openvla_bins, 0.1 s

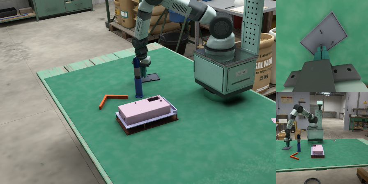R 35 -104 1953, 10 84 53, 95 8 -32, 6. Camera 854, -8 -88 -46

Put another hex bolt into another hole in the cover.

127 113 120 128 128 128 0
